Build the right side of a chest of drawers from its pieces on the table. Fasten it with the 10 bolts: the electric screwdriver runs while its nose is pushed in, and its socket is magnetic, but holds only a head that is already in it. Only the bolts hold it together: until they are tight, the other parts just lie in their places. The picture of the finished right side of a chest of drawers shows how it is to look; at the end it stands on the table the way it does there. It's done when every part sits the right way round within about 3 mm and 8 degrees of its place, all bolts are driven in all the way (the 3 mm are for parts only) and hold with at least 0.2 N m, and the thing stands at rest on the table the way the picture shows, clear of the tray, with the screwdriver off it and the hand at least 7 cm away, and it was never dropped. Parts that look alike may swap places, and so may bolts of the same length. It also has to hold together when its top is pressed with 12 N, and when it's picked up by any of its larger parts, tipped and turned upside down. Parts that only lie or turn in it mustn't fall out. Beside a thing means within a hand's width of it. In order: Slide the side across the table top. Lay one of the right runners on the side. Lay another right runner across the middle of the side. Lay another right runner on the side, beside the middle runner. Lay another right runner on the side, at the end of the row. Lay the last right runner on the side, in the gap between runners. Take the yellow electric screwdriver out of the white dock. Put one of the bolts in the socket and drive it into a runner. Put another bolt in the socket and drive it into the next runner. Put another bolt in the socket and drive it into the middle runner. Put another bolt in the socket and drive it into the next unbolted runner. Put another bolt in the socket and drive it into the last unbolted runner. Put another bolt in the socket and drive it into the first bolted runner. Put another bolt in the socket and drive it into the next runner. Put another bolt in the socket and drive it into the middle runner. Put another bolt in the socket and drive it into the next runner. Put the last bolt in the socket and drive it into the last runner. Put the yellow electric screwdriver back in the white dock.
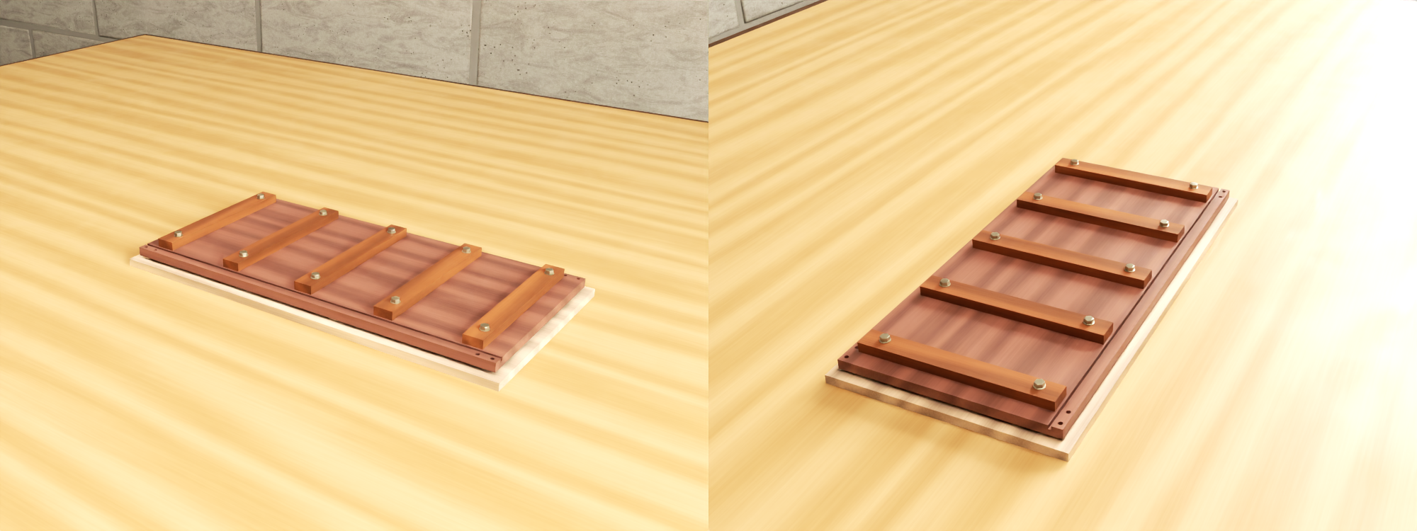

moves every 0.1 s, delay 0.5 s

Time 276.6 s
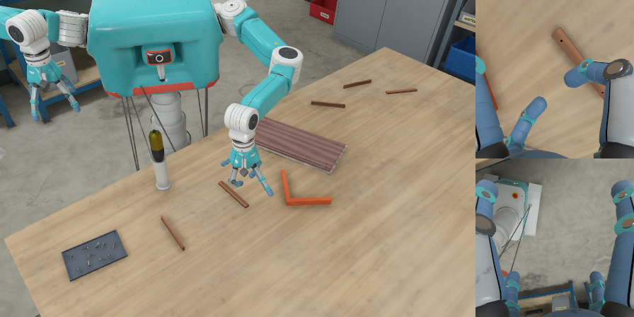C543 R377659474500600500407500538126t500427623i572500623m500572623r428500623e314611508 L506710447505600494427500432029t500521611i595500610m500479611r404500608e536655515

L500500501
hold
L500498501
hold
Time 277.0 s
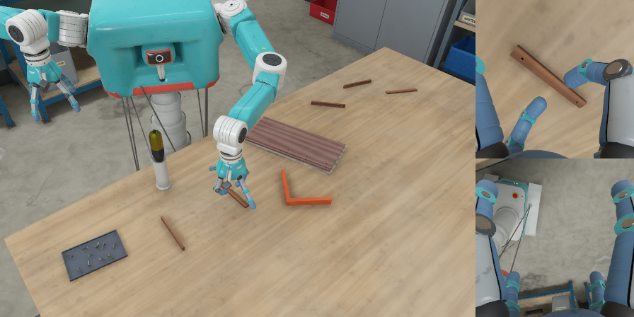C543 R377659474500600500407500538126t500427623i572500623m500572623r428500623e314611508 L497714444500600500422500437029t500521611i595500610m500479611r404500608e526657511

hold
hold
hold
hold
